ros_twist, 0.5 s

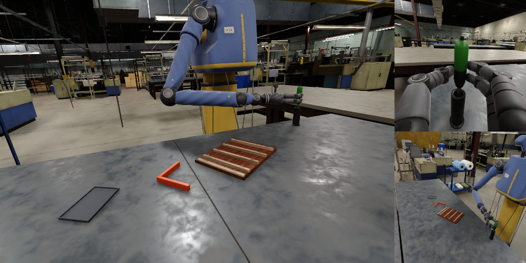R 497 233 180, 25 97 -1, 97 -25 -1, 23, tips 0 -23 176, 15 22 177, -15 22 177. Base. Camera 1408 -690 374, -91 27 -31, 30 95 -6

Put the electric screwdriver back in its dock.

twist: {linear: {x: 0.000, y: 0.000, z: -0.028}, angular: {x: -0.01, y: 0.00, z: 0.00}}
gripper: {position: 0.008}
thumb: {thumb_x: 0.000, thumb_y: 0.000, thumb_z: 0.000}
index: {index_x: 0.000, index_y: 0.000, index_z: 0.000}
middle: {middle_x: 0.000, middle_y: 0.000, middle_z: 0.000}
cmd_vel: {linear: {x: 0.000, y: 0.000}, angular: {z: 0.000}}
